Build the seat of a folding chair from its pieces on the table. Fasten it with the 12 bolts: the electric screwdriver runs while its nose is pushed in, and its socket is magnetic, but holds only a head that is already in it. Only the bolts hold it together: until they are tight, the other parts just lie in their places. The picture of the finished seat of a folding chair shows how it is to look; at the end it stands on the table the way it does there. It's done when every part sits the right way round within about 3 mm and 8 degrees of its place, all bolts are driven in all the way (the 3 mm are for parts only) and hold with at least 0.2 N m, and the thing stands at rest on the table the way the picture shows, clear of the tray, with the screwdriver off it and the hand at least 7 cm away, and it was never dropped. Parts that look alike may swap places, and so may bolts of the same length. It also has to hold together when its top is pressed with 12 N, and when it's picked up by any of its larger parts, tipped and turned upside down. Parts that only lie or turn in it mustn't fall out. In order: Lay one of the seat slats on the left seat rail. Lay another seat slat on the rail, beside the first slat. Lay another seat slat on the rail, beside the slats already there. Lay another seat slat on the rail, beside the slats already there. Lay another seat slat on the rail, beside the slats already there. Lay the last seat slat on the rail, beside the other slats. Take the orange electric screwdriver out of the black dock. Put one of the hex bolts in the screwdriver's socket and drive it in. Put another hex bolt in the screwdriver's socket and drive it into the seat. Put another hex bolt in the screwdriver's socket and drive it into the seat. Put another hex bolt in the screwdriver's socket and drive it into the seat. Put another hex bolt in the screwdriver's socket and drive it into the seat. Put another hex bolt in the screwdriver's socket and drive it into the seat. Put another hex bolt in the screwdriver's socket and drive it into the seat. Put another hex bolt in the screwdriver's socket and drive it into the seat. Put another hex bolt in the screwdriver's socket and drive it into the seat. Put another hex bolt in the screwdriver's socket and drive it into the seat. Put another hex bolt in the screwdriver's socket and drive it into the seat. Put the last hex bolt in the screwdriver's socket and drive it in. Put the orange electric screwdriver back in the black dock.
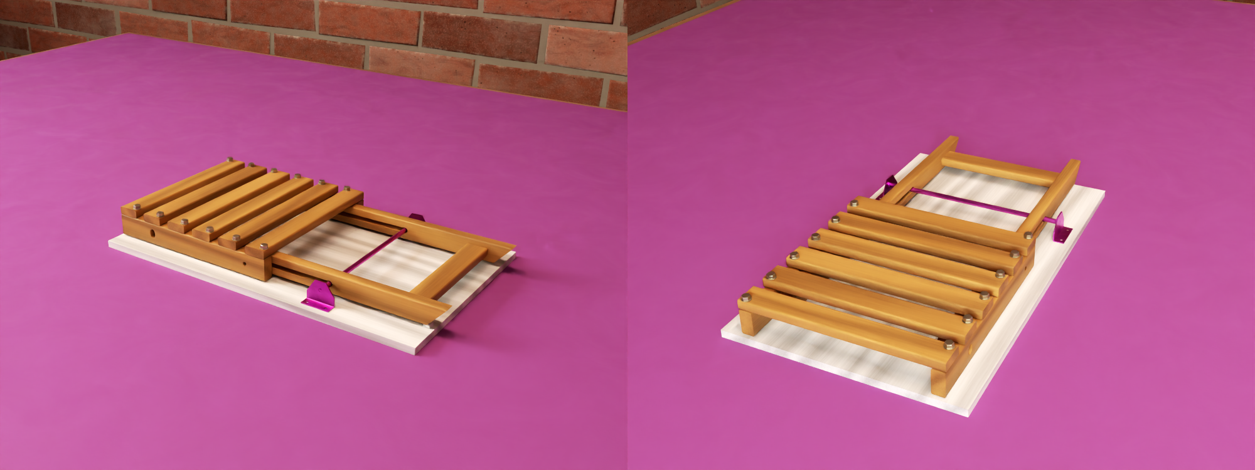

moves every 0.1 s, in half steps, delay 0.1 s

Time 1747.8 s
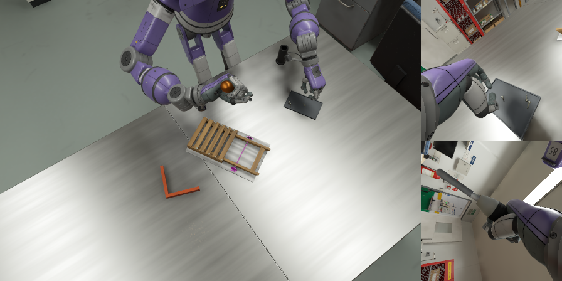C563 R522677370572488431554448566000t536565602i520537570m505535569r491532563e424710437 L595761433500600492441507581004t518467607i518439608m507456574r490460566e586729531

L499506504502430500500e438528454
L499504504502432500500
Rm500510487 L500504502502434498500
L498512502502440498500e467504451
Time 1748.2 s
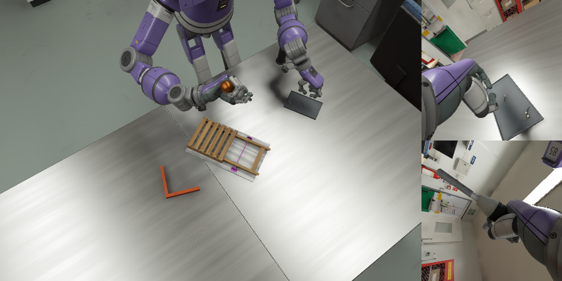C563 R522677370572488431554448566000t536565602i520537570m505535569r491532563e424710437 L596762434504600493410507544004t518467607i518439608m507456574r490460566e573734522

L498520502502452500500e487496461
L500532502502468500500
L500542502502480500500
L498542502502490500500
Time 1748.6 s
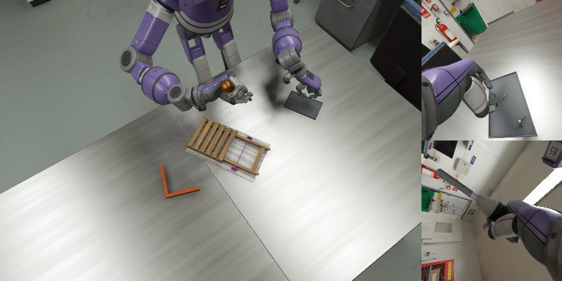C563 R522677370572488431554448566000t536565602i520537570m505535569r491532563e424710437 L596768434505600495402506519004t518467607i518439608m507456574r490460566e570734517

L500532502
L500518502
Rt498505497r499512491 L500508500
Rm501510487
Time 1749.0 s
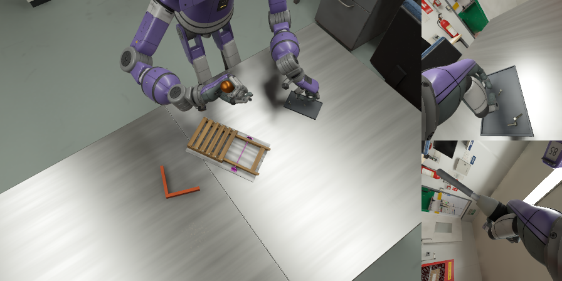C563 R522677370572488431554448566000t536565602i520537570m505535569r491532563e424710437 L596772434505600495402506518004t518467607i518439608m507456574r490460566e569735517

hold
L498500500
Rr499512490
hold
Rm500510487
hold
hold
hold
hold
hold
hold
hold
hold
Rt497505496
hold
Rm499510487
hold
Rt498504498
hold
Rm500510487
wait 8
Rt499504498m501510487
hold
hold
hold
hold
hold
Rm500510487
Rr499512489
hold
Rt498504498 L501504496
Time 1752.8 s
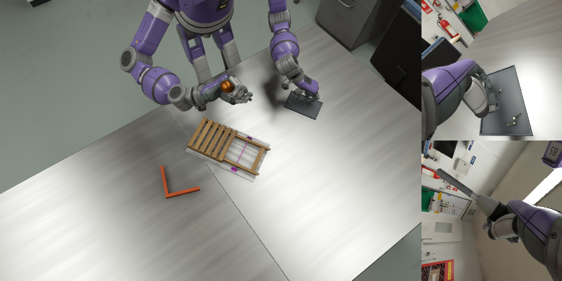C563 R522677370572488431554448566000t536565602i520537570m506535569r491532563e424710437 L595772434505600495402506518004t518467607i518439608m507456574r490460566e569735517

L500508492
L500510490
L500510492
L499510494
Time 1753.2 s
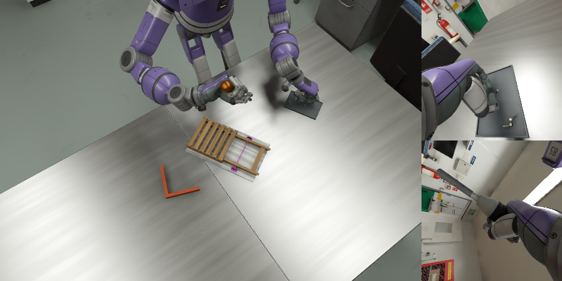C563 R522677370572488431554448566000t536565602i520537570m506535569r491532563e424710437 L595774433505600495402506518004t518467607i518439608m507456574r490460566e568734515

L499510496
L500512498
Rm499510487 L500512498
Rr498512490 L500514500
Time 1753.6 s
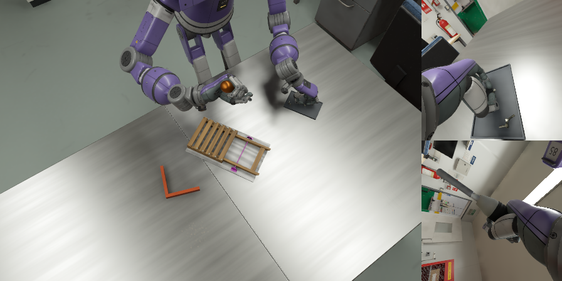C563 R522677370572488431554448566000t536565602i520537570m505535569r491532563e424710437 L595777432505600495402506518004t518467607i518439608m507456574r490460566e568734515

L500512502
L500500502
Rt498505497r499512490 Lt500501501
hold
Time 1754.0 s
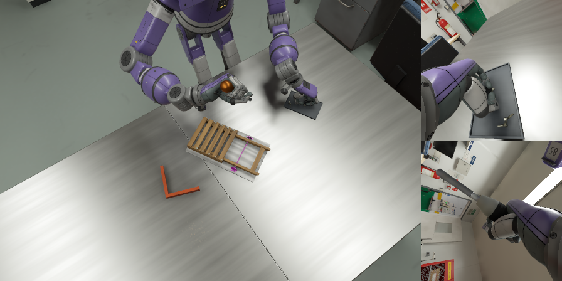C563 R522677370572488431554448566000t536565602i520537570m505535569r491532563e424710437 L595777432505600495402506518004t518467606i518439608m507456574r490460566e568734515

Rm500510487
L500500500t499501501
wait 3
Rm501510487 L500504502500500498500
L500506502t500499500i500501500
Lt500497499i500503499m500500499r500500499
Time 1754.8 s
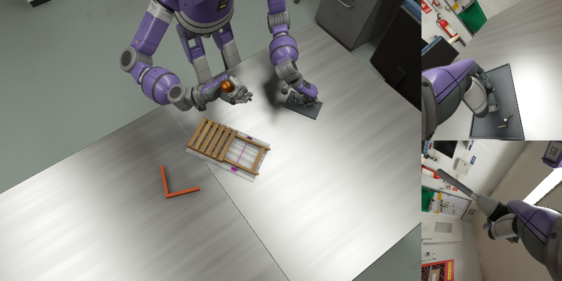C563 R522677370572488431554448566000t536565602i520537570m506535569r491532563e424710437 L595777432506600495402507518004t517467606i518439608m507456574r490460566e567734515

Lt501495498i501505498m500500497r500500497
Lt501494498i501505497
L502504500i501504498m500500497r500500497
Lm500500497r500500497
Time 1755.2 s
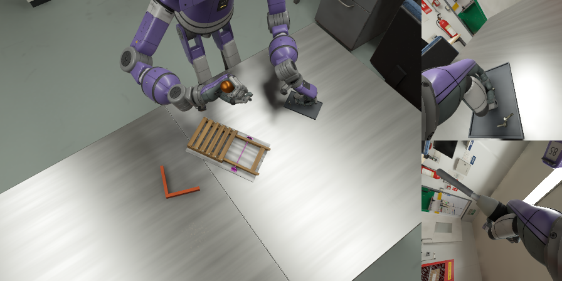C563 R522677370572488431554448566000t536565602i520537570m506535569r491532563e424710437 L595778432506600495402507518000t518461603i519445605m507456571r490460563e567734515

L500502500t500500501i500501501m500500497
Lt500499500i500502500m500500497r500500497
Rm500510488 L500504500m500500497
Rr499512491 Lt500497500i500503500m500500497r500499497
